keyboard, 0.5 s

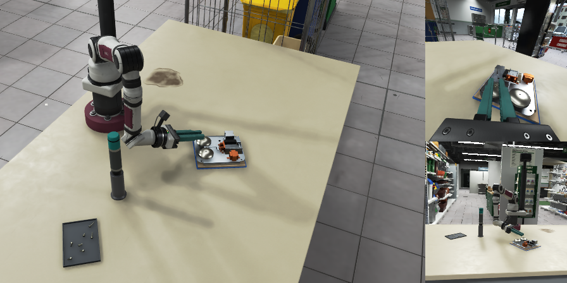R 23 1001 1228, 86 25 45, 46 1 -89, 11. Camera 1820, 4 64 77, 100 -7 0

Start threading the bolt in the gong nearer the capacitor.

> r55 w1 k9 q9 j4 z5
